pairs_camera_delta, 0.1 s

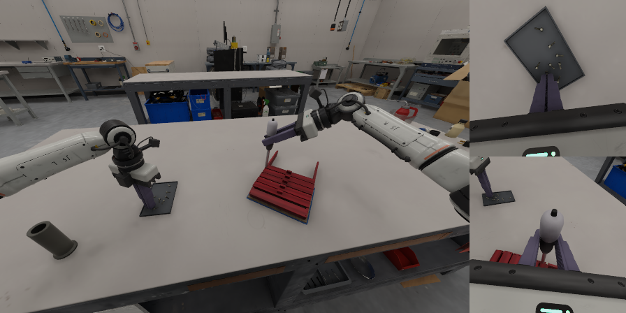R 120 -62 577, -77 28 58, 37 -54 76, 30. L -286 160 526, -1 83 56, 95 19 -26, 2. Base. Camera 448, 0 -82 -57

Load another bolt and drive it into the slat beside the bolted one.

R: position x=+0 y=+1 z=+1 rotation rx=-0.3 ry=+0.0 rz=-0.1 grip=-10 | L: position x=+0 y=+1 z=+1 rotation rx=-0.2 ry=+0.0 rz=+0.1 grip=-1 | base forward=+0 left=+0 turn_left=+0.0
